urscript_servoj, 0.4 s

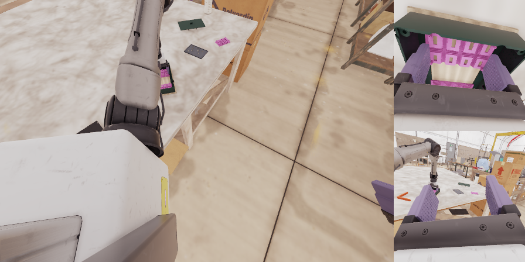R joints 107 26 -117 90 -129 -64 36, 513 31 1158, -32 88 34, 93 21 31, 76. L joints -30 117 -81 90 43 34 -27, 27 758 794, 0 -1 -100, 99 11 0, 85. Torso joints 248. Base. Camera 168 60 1375, 5 42 -91, 99 -12 0
servoj([1.8716, 0.4459, -2.0427, 1.5790, -2.2492, -1.1083, 0.6257]) # right
rq_move(48) # right
servoj([-0.5322, 2.0465, -1.4086, 1.5624, 0.7430, 0.5893, -0.4691]) # left
rq_move(25) # left
set_torso([0.248])
set_base([0.000, 0.000, 0.0000])

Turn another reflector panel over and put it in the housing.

servoj([1.8724, 0.4468, -2.0430, 1.5792, -2.2493, -1.1080, 0.6262]) # right
servoj([-0.5216, 2.0451, -1.4073, 1.5708, 0.7496, 0.5764, -0.4793]) # left
rq_move(39) # left
set_base([0.000, 0.000, 0.0001])
